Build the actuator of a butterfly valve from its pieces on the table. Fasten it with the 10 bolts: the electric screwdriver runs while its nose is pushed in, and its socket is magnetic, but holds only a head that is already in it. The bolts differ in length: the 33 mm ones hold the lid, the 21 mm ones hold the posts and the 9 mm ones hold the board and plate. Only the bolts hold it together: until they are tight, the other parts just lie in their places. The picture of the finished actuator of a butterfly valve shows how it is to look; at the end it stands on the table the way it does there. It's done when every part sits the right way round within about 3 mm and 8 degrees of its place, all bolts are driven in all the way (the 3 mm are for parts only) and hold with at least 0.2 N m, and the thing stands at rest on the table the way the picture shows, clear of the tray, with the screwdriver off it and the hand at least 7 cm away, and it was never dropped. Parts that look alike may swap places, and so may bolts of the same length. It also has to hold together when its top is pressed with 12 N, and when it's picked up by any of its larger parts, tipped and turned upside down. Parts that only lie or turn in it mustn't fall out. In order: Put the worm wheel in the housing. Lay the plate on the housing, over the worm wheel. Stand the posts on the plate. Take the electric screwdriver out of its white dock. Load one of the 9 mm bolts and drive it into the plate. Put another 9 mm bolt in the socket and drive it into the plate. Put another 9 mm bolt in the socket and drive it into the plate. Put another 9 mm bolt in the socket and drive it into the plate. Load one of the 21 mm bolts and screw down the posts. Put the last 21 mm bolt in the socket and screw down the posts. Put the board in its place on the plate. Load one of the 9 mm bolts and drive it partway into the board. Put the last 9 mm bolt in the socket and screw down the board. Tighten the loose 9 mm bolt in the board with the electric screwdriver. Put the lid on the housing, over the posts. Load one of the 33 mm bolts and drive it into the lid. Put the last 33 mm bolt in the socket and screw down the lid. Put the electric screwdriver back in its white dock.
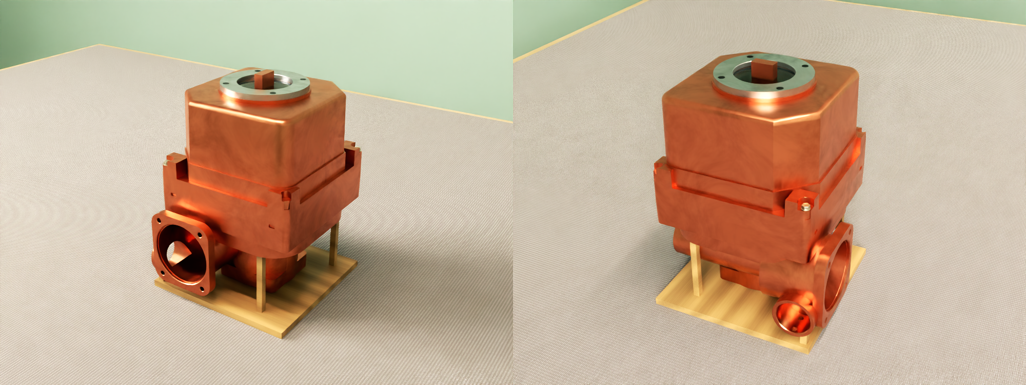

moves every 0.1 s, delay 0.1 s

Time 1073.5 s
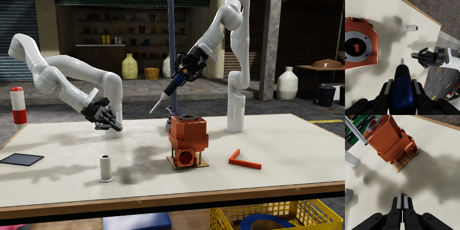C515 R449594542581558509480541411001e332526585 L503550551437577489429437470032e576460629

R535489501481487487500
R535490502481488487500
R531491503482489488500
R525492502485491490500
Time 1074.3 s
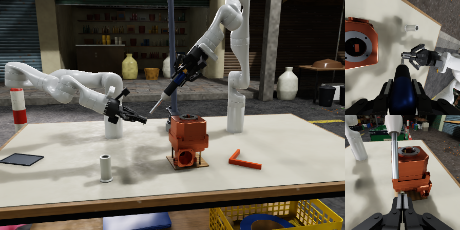C515 R470587544592538512513500401001e331550573 L503550551437577489429437470032e576460629

hold
R500500500500500500500
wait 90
R501499502500500499500
R503496505500500497500
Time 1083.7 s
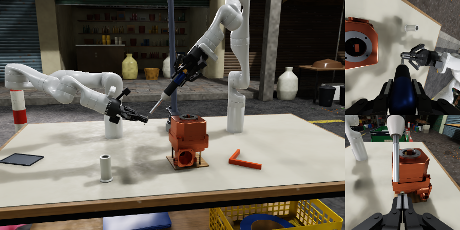C515 R471587545592537512513499401001e331550573 L503550551437577489429437470032e576460629

R505494507500500496500
R505494507500500496500
R504495506
R503496503501500498500
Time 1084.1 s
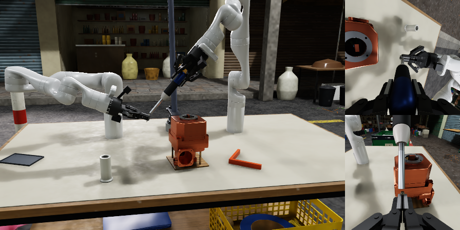C515 R473585547594533512513498401001e330553574 L503550551437577489429437470032e576460629

R503498501
R503501501
R502501501499500504500
R500499501498500510500
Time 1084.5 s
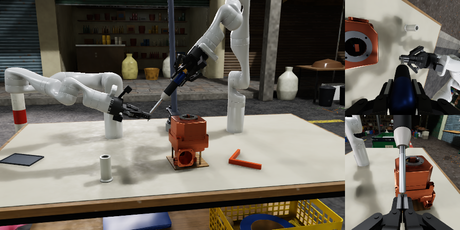C515 R473585548593534512513499401001e331552573 L503550551437577489428437470032e576460629

R499498500497499514500
R499498500497499514500 L500499500499500501500
R499498500498500513500 L500499500493507500500
R499498500498500511500 L500499500486516498500e510500498
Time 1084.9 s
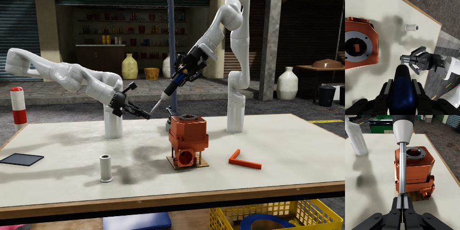C515 R473584548585552511514498401001e337529572 L504550552437577489427436475032e576460629

R499498500498500510500 L499499500482521497500e514500495
L500500499481522498500e515500494
R501499500500500502500 L501500500480523498500e514501495
L500500500480523497500e514501494
